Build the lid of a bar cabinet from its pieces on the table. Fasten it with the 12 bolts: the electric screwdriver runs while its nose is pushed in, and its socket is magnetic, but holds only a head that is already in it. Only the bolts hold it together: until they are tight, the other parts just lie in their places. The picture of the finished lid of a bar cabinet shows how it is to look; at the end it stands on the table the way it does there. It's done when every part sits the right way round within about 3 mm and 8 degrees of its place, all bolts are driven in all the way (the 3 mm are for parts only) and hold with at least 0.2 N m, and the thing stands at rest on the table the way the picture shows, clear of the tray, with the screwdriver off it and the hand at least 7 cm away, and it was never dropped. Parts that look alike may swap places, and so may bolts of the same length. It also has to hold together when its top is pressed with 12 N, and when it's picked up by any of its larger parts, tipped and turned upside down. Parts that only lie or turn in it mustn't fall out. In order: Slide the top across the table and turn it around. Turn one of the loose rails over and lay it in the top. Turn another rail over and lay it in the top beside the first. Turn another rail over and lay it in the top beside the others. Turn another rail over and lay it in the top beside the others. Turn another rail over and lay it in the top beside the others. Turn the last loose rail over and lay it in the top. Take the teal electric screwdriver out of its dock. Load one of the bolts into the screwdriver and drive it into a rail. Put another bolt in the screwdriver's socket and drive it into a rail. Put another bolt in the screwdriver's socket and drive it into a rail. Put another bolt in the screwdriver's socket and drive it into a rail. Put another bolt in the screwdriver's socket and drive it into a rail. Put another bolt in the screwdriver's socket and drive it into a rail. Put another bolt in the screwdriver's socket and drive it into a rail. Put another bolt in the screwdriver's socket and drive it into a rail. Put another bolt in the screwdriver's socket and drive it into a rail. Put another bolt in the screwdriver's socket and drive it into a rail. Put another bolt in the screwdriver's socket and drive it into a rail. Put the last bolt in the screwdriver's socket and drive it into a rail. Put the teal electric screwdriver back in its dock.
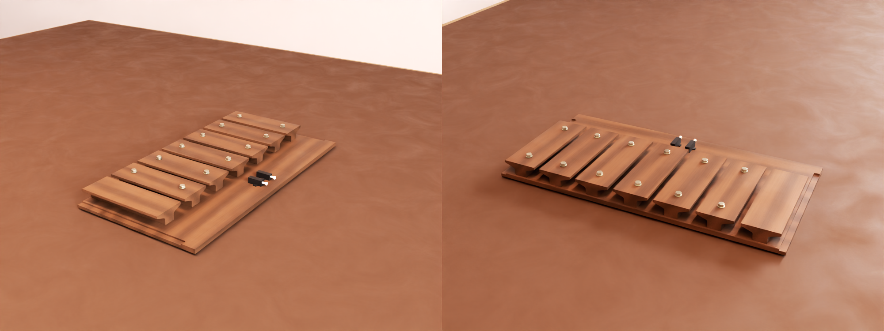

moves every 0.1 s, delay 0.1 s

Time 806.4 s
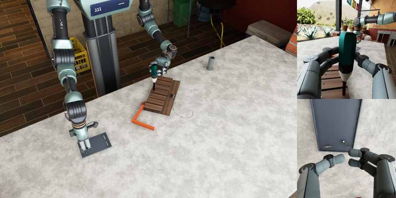C545 R422730399494599487557492418008t500487629i512512630m488512630e397661480 L508701506454498411411499546027t500523645i512479647m488478646e495676621

R499504507506507498500t500492500i500508500m500508500
R500506510511511497500t500487500i500513500m500513500
R500508511510511497500t500482505i500522509m500522509
R499511509508508497500t500481509
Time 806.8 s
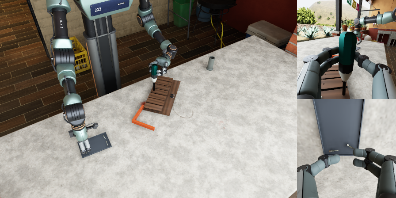C545 R422733402497600499546501411038t500472631i512527632m488527632e398657476 L508701506454498411411499546027t500523645i512479647m488478646e495676621

R499510507t500488508
R500507503m500505503
R501506502
R500504501i500501501
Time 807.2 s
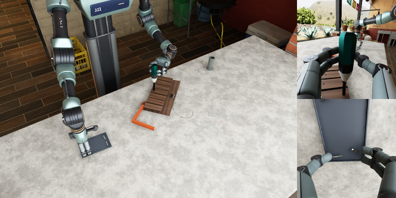C545 R422737404499600503543503410062t500460639i512538639m488539640e399656475 L508701506454498411411499546027t500523645i512479647m488478646e495676621

R500503503
R499502505500501500500
R500502508500505500500
R501502508500509500500
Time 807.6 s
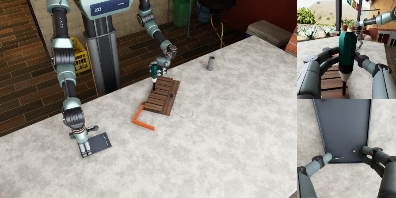C545 R421738405499600503542503409062t500460639i512539640m488539640e399657476 L508701506454498411411499546027t500523645i512479647m488478646e495676621

R502500508500512500500
R501500508501513500500
R501500508501513500500
R501500507500513500500t500496501
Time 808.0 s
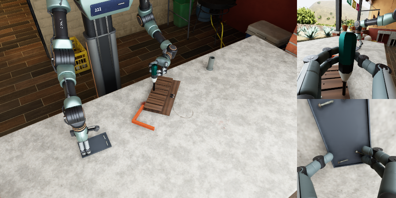C545 R422738408499600503526503403060t500462638i512539640m488539640e397659478 L508701506454498411411499546027t500523645i512479647m488478646e495676621

R502497504500510500500
R502494502500507500500t500499500i500497497m500497497
R502492500t500505493i500495493m500495493
R500494501t500507492i500493491m500493491
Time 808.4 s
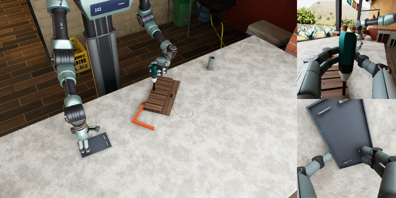C545 R423737409500600504513504401059t500461638i512536638m488536637e396661480 L508701506454498411411499546027t500523645i512479647m488478646e495676621

R500494500499499500500t500511492i500489493m500489493
R500492500499498501500i500489496m500489496
R499489496498494501500t500506498i500490499m500490499
R499488492497490501500t500504500i500488500m500488500
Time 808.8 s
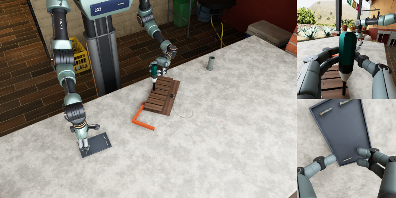C545 R423734408499600502517502401036t500471630i512525631m488525631e396661480 L508701506454498411411499546027t500523645i512479647m488478646e495676621

R498490489496488502500t500504500i500488500m500488500
R498492488495487502500t500504500i500489500m500489500
R498495489496489502500t500511500i500494500m500494500
R497498491497492502500t500512500i500496500m500496500
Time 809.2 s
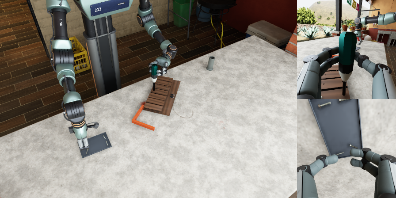C545 R422731404497600496532497405021t500475630i512513631m488514631e396661480 L508701506454498411411499546027t500523645i512479647m488478646e495676621

R498498494t500511500
R499499497499498501500t500500498i500496498m500496498
R500499498t500504495i500493496m500493496
R500499500t500507494i500491495m500491495
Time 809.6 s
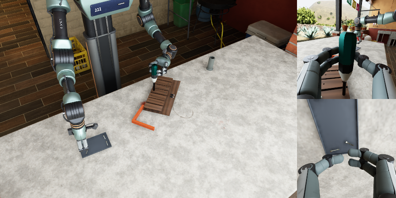C545 R421731401495600494537496407007t500485628i512509629m488509629e397659478 L508701506454498411411499546027t500523645i512479647m488478646e495676621

Rt500506496i500494497m500494497
Rt500500504i500505503m500505503
hold
hold
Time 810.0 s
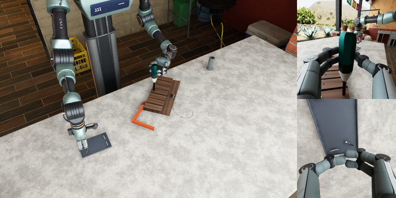C545 R421730401495600494537496407002t500489628i512508629m488508629e397659478 L508701506454498411411499546027t500523645i512479647m488478646e495676621

Rt500499501
hold
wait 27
R501500500499498500500 L500503503
R501502499499497500500 L500500503
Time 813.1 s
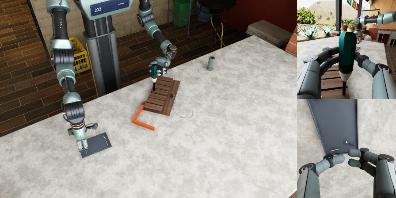C545 R421731401495600493538496408006t500488629i512511631m488511631e397660478 L508701506454498411411499546027t500523645i512479647m488478646e495676621

R503507498497492501500 L501497501502500500500
R504512496495485502500 L502497497505500501500
R505516497494483502500 L503498492509500503500
R504516497496489501500 L503498486513500504500t500473488
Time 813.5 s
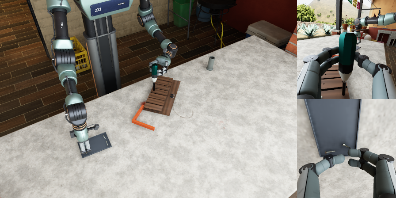C545 R423735399495599487554492416006t500488629i512511631m488511631e398661480 L509700504454503411411494546027t500523645i512479647m488478646e495676621

R502514498498495501500 L504499482516500505500
R500510498 L507499480517500505500
R499506500 L508501480518500506500
L508503480517500506500
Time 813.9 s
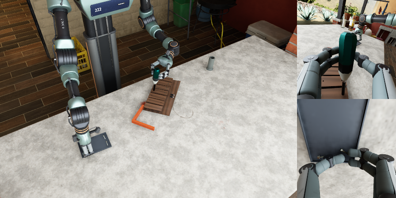C545 R423740398494599485558491419006t500488629i512511631m488511631e400659479 L512701496453520414412477543027t500523645i512479647m488478646e498678613

L506502484514499505500
L503500492508499502500
L501496497504500501500
L500492500
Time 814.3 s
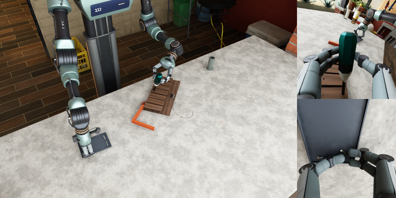C545 R423740398494599485558491419006t500488629i512511631m488511631e400660479 L513702491453530417413468538027t500523645i512479647m488478646e499679607

L500488500
L499486501i500523491
L499488501
R500499501
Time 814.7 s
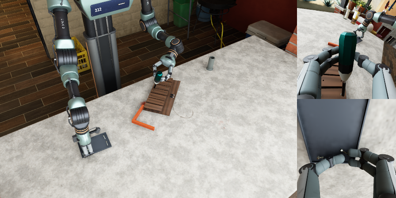C545 R423740398494599485557491419006t500488629i512511631m488511631e400660479 L513697491452530417413468538027t500523645i512479647m488478646e500679607

hold
hold
hold
hold
L499498501
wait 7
R499500502
hold
